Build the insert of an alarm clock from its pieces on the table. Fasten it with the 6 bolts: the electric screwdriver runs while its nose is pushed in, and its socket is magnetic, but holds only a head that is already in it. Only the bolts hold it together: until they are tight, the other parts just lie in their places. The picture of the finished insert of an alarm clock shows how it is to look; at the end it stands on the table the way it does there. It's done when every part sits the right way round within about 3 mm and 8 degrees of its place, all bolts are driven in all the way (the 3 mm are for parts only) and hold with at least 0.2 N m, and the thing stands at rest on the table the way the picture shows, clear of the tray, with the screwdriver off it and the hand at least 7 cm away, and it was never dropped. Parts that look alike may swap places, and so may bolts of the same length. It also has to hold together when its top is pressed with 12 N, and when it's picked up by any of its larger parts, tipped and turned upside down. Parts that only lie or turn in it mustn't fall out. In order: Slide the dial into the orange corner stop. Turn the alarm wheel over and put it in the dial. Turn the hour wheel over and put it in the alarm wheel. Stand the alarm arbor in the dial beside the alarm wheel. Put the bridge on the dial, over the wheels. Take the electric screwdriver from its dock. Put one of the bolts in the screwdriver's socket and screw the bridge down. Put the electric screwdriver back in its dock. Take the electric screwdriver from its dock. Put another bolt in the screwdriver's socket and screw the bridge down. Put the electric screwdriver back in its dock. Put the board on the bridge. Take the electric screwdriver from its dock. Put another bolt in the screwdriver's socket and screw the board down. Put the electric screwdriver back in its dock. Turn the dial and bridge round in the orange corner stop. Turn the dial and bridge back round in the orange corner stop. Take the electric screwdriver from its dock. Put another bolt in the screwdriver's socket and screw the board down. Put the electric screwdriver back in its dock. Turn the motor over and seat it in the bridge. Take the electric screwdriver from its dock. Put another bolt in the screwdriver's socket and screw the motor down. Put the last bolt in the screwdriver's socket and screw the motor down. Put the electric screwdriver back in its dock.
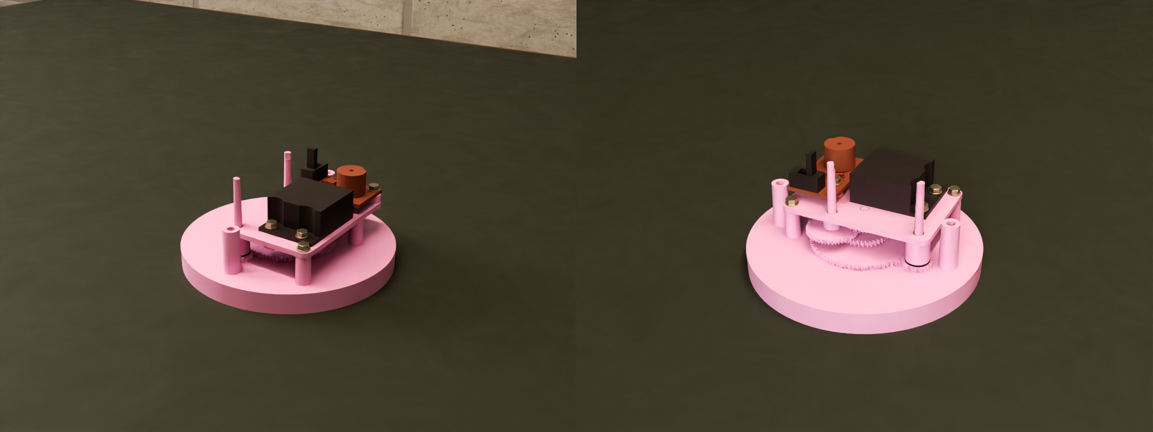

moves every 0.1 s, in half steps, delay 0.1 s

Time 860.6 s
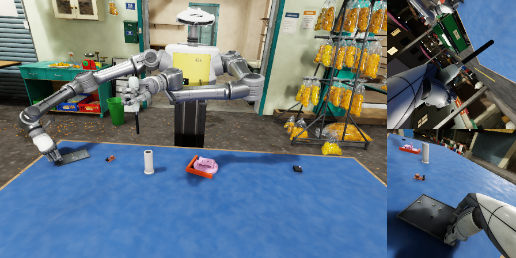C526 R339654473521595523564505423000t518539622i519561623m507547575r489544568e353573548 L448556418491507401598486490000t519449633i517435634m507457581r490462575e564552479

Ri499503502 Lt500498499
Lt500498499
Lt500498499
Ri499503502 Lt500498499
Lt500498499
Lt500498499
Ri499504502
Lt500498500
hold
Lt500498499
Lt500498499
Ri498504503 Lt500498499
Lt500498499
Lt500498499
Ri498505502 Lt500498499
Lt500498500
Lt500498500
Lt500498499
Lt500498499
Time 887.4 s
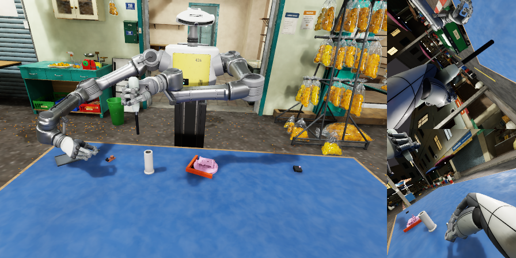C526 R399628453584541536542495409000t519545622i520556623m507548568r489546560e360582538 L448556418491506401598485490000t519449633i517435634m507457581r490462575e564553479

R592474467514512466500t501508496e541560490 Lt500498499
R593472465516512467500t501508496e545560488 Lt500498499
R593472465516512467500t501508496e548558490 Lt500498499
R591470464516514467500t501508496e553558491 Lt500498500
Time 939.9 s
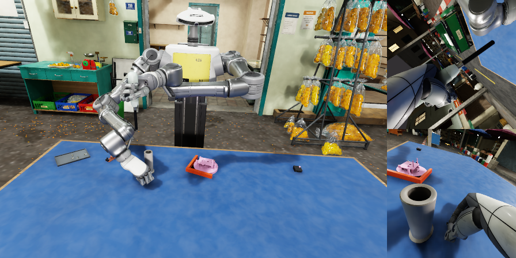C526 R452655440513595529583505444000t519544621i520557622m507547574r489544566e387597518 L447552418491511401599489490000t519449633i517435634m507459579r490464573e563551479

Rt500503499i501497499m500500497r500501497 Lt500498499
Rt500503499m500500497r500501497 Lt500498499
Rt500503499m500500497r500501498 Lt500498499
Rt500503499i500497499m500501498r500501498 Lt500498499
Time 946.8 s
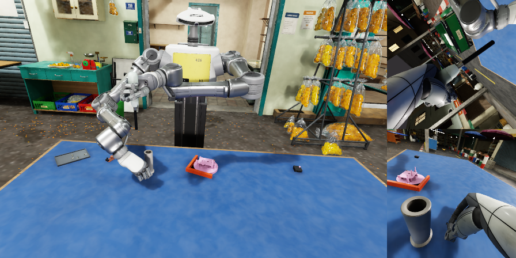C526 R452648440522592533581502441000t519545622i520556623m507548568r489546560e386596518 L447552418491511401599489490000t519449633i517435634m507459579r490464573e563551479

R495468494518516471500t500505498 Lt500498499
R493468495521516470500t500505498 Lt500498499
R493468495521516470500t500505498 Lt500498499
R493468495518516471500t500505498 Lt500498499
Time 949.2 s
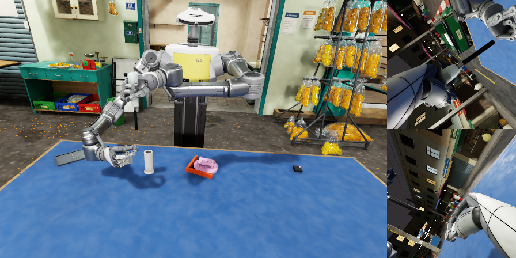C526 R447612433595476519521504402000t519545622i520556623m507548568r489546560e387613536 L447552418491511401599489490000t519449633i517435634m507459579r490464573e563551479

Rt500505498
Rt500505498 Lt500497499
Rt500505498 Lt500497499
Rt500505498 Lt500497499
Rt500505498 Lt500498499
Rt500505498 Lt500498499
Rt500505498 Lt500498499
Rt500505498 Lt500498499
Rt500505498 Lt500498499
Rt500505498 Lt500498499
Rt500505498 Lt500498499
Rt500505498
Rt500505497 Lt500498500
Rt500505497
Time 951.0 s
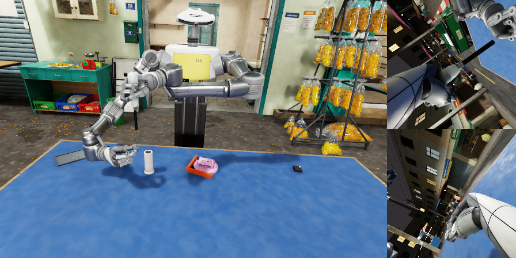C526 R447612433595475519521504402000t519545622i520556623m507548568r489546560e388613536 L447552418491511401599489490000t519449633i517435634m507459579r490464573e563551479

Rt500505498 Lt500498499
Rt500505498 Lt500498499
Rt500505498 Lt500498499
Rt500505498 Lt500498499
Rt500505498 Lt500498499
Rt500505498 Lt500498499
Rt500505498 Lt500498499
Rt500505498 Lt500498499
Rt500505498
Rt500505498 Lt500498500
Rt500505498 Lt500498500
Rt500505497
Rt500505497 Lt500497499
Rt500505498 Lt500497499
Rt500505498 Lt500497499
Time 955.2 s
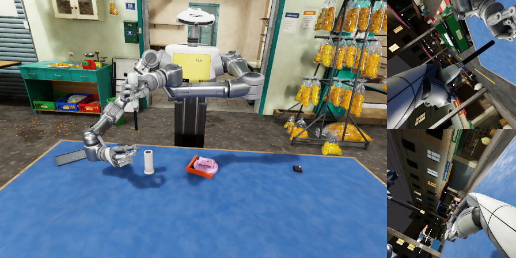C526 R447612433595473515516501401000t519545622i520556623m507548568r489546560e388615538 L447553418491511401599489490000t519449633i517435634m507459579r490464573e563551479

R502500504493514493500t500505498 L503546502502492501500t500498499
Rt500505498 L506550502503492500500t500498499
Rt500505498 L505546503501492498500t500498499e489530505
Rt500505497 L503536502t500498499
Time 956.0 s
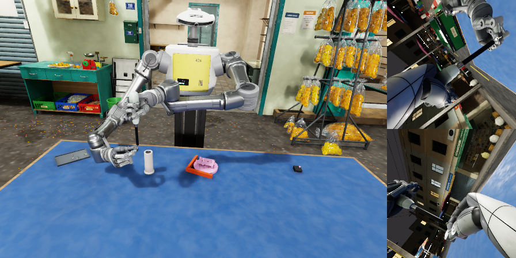C526 R448612433595469507505495400000t519545622i520556623m507548568r489546560e392620542 L448570418498511401599488497000t519449633i517435634m507459579r490464573e561564481

Rt499505498 L503500502
Rt499505498
Rt499505498 L503496502502498501500t500497499
Rt499505498 Lt500497499
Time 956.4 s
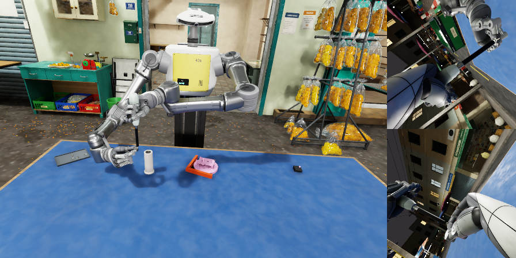C526 R447612433595469507505495400000t519545622i520556623m507548568r489546560e392620542 L448571418498511401599488497000t519449633i517435634m507459579r490464573e561565481

Rt499505498 Lt500497499
Rt499505498 Lt500498499
Rt499505498 Lt500498499
Rt499505498 Lt500498499
Rt499505498 Lt500498499
Rt499505497 Lt500498499
Rt499505497 Lt500498499
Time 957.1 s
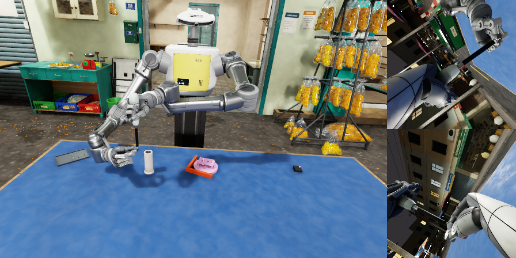C526 R448612433595469507506495400000t519545622i520556623m507548568r489546560e392620542 L448570418499511401599489498000t519449633i517435634m507459579r490464573e560565481

Rt499505498 Lt500498499
Rt499505498 Lt500498499
Rt499505498
Rt499505498 Lt500498500
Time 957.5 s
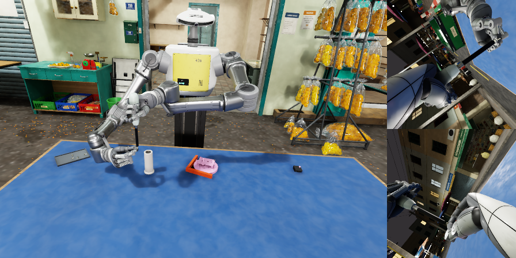C526 R448612433595469507506495400000t519545622i520556623m507548568r489546560e392620542 L448570418499511401599489498000t519449633i517435634m507459579r490464573e560565481

Rt499505498 Lt500498500
Rt499505498 Lt500497499
Rt499505498 Lt500497499
Rt499505498 Lt500497499
Rt499505498 Lt500498499
Rt499505498i501497499 Lt500498499
Rt499505498 Lt500498499
Rt499505497 Lt500498499
Rt499505497 Lt500498499
Rt499505497 Lt500498499
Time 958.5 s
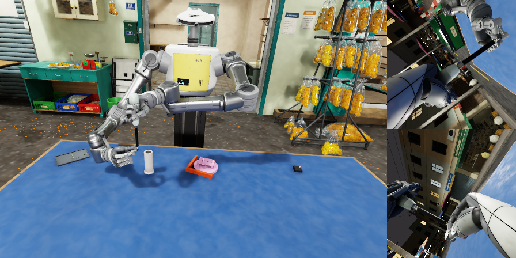C526 R448612433595469507506495400000t519545622i520556623m507548568r489546560e392620542 L448570418499511401599489498000t519449633i517435634m507459579r490464573e560565481

Rt499505497 Lt500498500
Rt499505498
Rt499505498
Rt499505498 Lt500497499
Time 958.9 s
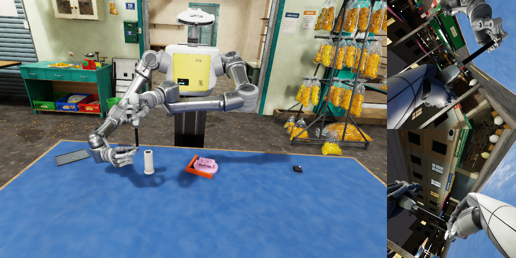C526 R448612433595469507506495400000t519545622i520556623m507548568r489546560e392620542 L448570418499511401599489498000t519449633i517435634m507459579r490464573e560565481

Rt499505497 Lt500497499
Rt499505497 Lt500497499
Rt499505497 Lt500498499
Rt499505498 Lt500498499
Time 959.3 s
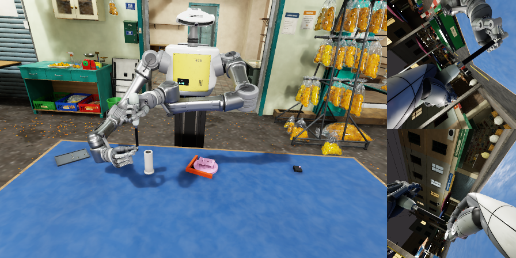C526 R448612433595469507506495400000t519545622i520556623m507548568r489546560e392620542 L448570418499511401599489498000t519449633i517435634m507459579r490464573e560565481

Rt499505498 Lt500498499
Rt500505498 Lt500498499
Rt500505498 Lt500498499
Rt500505497 Lt500498499
Rt500505497 Lt500498499
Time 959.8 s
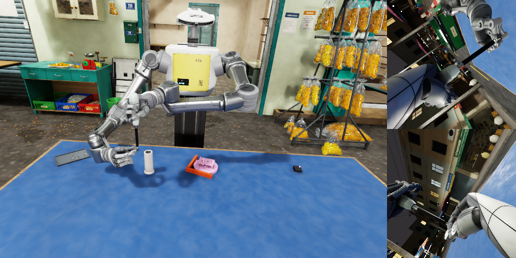C526 R448612433595469507506495400000t519545622i520556623m507548568r489546560e392620542 L448570418499511401599489498000t519449633i517435634m507459579r490464573e560565481

R502496501500494500500t500505497 Lt500498499
R502494501501490498500t500505498
R502494501503488500500t500505498 Lt500498500
R502494501502486501500t500505498 Lt500498500
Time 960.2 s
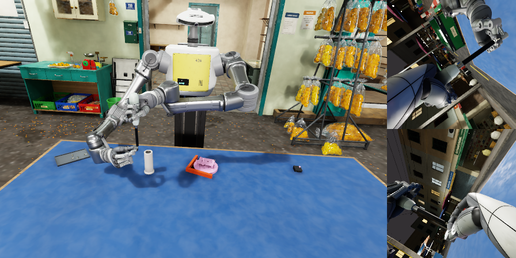C526 R447612433594468510509495401000t519545622i520556623m507548568r489546560e392619540 L448570418499511401599489498000t519449633i517435634m507459579r490464573e560565481

R503494502502486501500t500505498 Lt500497499
R503496502503488500500t500505498 Lt500497499
Rt500505497 Lt500497499
Rt500505497 Lt500498499
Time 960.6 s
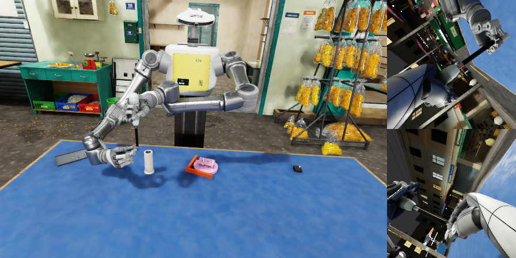C526 R448611434593468519519497402000t519545622i520556623m507548568r489546560e392617536 L448571418499511401599489498000t519449633i517435634m507459579r490464573e560565481

Rt500505497 Lt500498499
Rt500505498 Lt500498499
Rt500505498 Lt500498499
Rt500505498 Lt500498499
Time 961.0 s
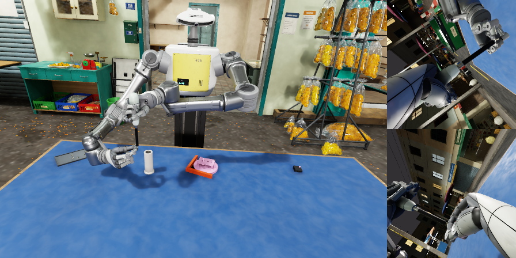C526 R447611434593468519519497402000t519545622i520556623m507548568r489546560e392616536 L448570418499511401599489498000t519449633i517435634m507459579r490464573e560565481

Rt500505498 Lt500498499
Rt500505497 Lt500498500
Rt500505497
Rt500505497
Rt500505498 Lt500497499
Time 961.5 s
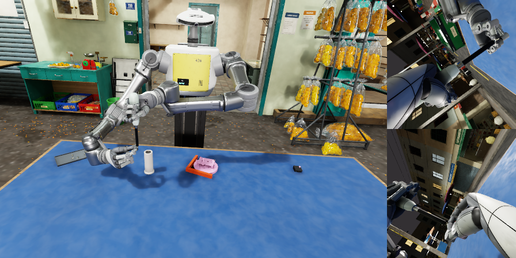C526 R447611434593468519519497402000t519545622i520556623m507548568r489546560e392616536 L448570418499511401599489498000t519449633i517435634m507459579r490464573e560565481

Rt500505498 Lt500497499
Rt500505498 Lt500497499
Rt500505498 Lt500498499
Rt500505498 Lt500498499
Rt500505497 Lt500498499
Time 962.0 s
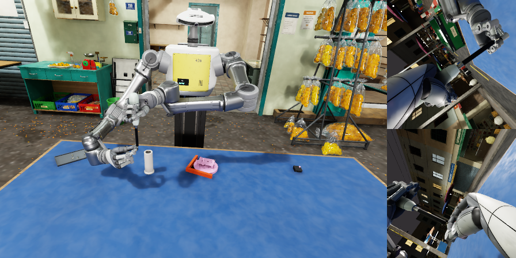C526 R447611434593468519519497402000t519545622i520556623m507548568r489546560e392616536 L448570418499511401599489498000t519449633i517435634m507459579r490464573e560565481

Rt500505497 Lt500498499
Rt500505497 Lt500498499
Rt500505498 Lt500498499
Rt500505498 Lt500498499
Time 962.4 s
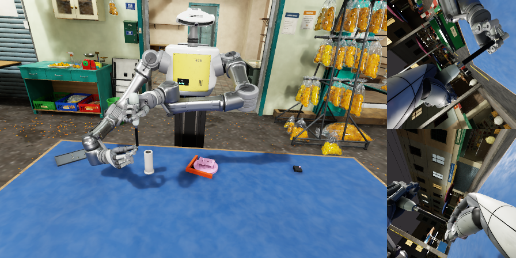C526 R447611434593468519519497402000t519545622i520556623m507548568r489546560e392616536 L448570418499511401599489498000t519449633i517435634m507459579r490464573e560565481

Rt500505498 Lt500498499
hold
Lt500498500
Lt500498500
Lt500497499
Lt500497499
R503496502505500503500 Lt500497499
R502496504511500505500 Lt500498499
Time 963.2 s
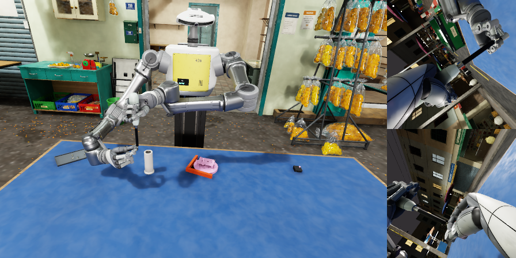C526 R447611434593468519519497402000t519545622i520556623m507548568r489546560e392616536 L448570418499511401599489498000t519449633i517435634m507459579r490464573e560565481

R501496506515502506500 Lt500498499
R503496507515504506500 Lt500498499
R504496505511502505500 Lt500498499
Lt500498499
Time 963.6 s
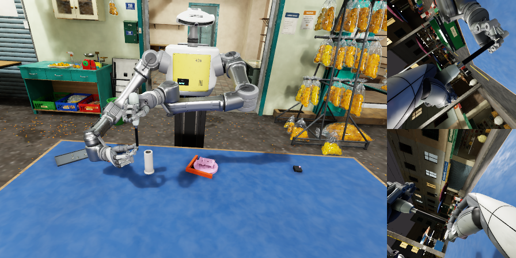C526 R448611434594470515518508402000t519545622i520556623m507548568r489546560e387615539 L448570418499511401599489498000t519449633i517435634m507459579r490464573e560565481

Lt500498499
Lt500498500
hold
hold
Lt500497499
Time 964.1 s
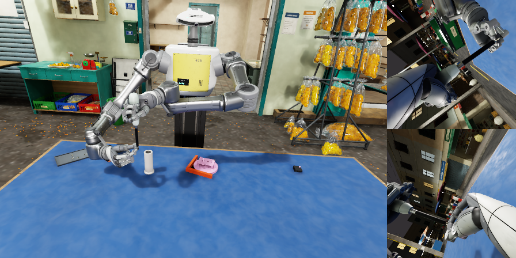C526 R448611434594470514518510402000t519545622i520556623m507548568r489546560e386614539 L448571418499511401599489498000t519449633i517435634m507459579r490464573e560565481

Lt500497499
Lt500497499
Lt500498499
Lt500498499
Lt500498499
Lt500498499
Lt500498499
Lt500498499
Lt500498499
Lt500498499
hold
Lt500498500
Lt500498500
Lt500497499
Lt500497499
Lt500497499
Lt500498499
Lt500498499
R502498504500502500500 Lt500498499
R500498503500504500500 Lt500498499
R499498504499506502500 Lt500498499
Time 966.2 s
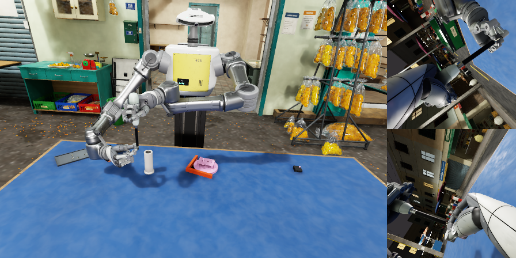C526 R448611434594470514517510402000t519545622i520556623m507548568r489546560e386614539 L448571418499511401599489498000t519449633i517435634m507459579r490464573e560565481

R500498503499506502500 Lt500498499
hold
Lt500498500
Lt500498500
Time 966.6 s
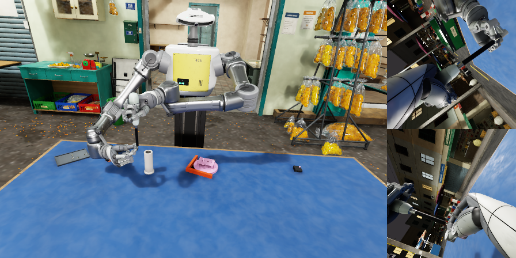C526 R448611434595471510514510401000t519545622i520556623m507548568r489546560e385615541 L448570418499511401599489498000t519449633i517435634m507459579r490464573e560565481

R502498504
Lt500497499
Lt500497499
Lt500497499
Lt500498499
Lt500498499
Lt500498499
Lt500498499
Lt500498499
Lt500498499
Rt502505498 Lt500498499
hold
Lt500498500
Rt502505497
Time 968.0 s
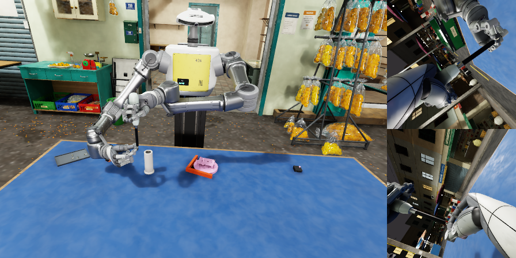C526 R447611434595471511514510401000t519545622i520556623m507548568r489546560e385615541 L448570418499511401599489498000t519449633i517435634m507459579r490464573e560565481

Rt502505497
Rt502505497 Lt500497499
Rt502505498 Lt500497499
Rt502505498 Lt500497499
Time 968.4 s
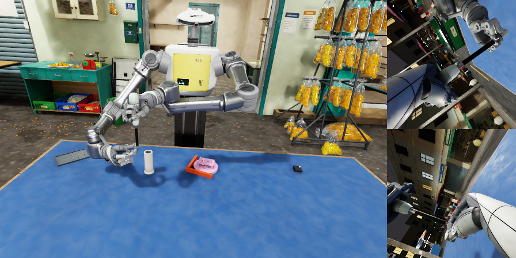C526 R447611434595471511514510401000t519545622i520556623m507548568r489546560e385615541 L448570418499511401599489498000t519449633i517435634m507459579r490464573e560565481

Rt502505498 Lt500498499
Rt502505498 Lt500498499
Rt502505498 Lt500498499
Rt502505497 Lt500498499
R502496501495504504500t502505497 Lt500498499
R500494503493510507500t502505497 Lt500498499
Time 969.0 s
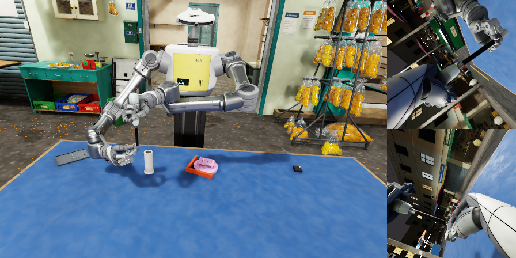C526 R447611434595471510514510401000t519545622i520556623m507548568r489546560e385615541 L448570418499511401599489498000t519449633i517435634m507459579r490464573e560565481

R500494503490512508500t502505498 Lt500498499
R500494503490510508500t502505498 Lt500498499
R502496501494506505500t502505498
Rt502505498 Lt500498500
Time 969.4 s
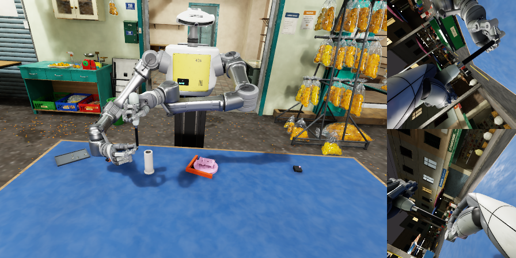C526 R447611434597477505506503400000t519545622i520556623m507548568r489546560e385616544 L448570418499511401599489498000t519449633i517435634m507459579r490464573e560565481

Rt502505498 Lt500498500
Rt502505498 Lt500497499
Rt502505497 Lt500497499
Rt502505497 Lt500497499
Rt502505497 Lt500498499
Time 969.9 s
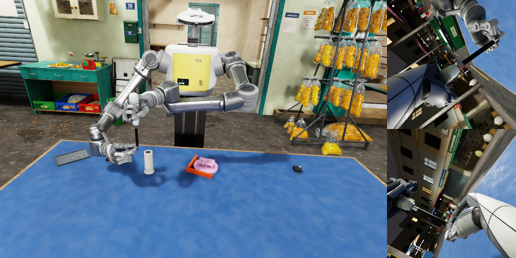C526 R447611434597477505505503400000t519545622i520556623m507548568r489546560e385616544 L448570418499511401599489498000t519449633i517435634m507459579r490464573e560565481

Rt502505498 Lt500498499
Rt502505498 Lt500498499
Rt503505498 Lt500498499
Rt503505498 Lt500498499
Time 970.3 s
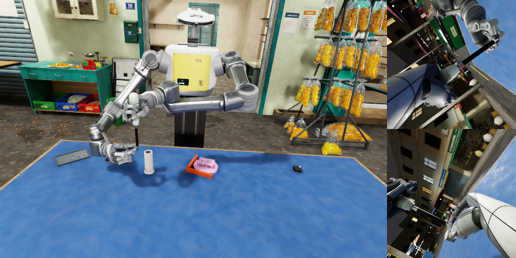C526 R447611434597477505505503400000t519545622i520556623m507548568r489546560e385616544 L448570418499511401599489498000t519449633i517435634m507459579r490464573e560565481

Rt503505498 Lt500498499
Rt503505498 Lt500498500
Rt503505497
Rt503505497
Rt503505497 Lt500497499
Rt503505498 Lt500497499
Rt503505498 Lt500497499
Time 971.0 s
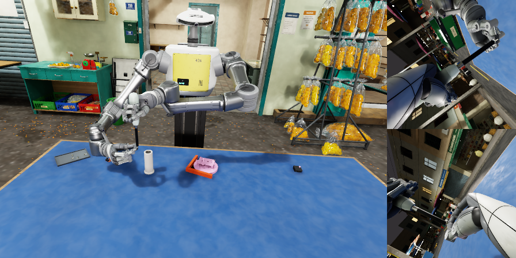C526 R447611434597477505505503400000t519545622i520556623m507548568r489546560e385616544 L448570418499511401599489498000t519449633i517435634m507459579r490464573e560565481

Rt503505498 Lt500498499
Rt503505498 Lt500498499
Rt503505498 Lt500498499
Rt503505497 Lt500498499
Rt503505497 Lt500498499
Rt503505497 Lt500498499
